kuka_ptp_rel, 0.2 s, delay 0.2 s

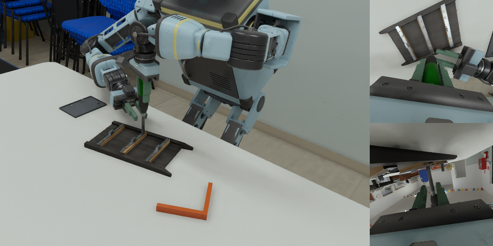R joints 67 44 -67 121 -120 16 -11, 441 6 836, 32 92 -21, -94 33 0, 24. L joints 132 19 -95 104 100 -86 65, 452 30 921, 0 0 -100, -33 -94 0, 31. Torso joints 355. Base. Camera 1242 784 1461, -70 -51 -50, -63 77 8

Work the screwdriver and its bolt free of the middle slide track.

L: GRIP(0.0)
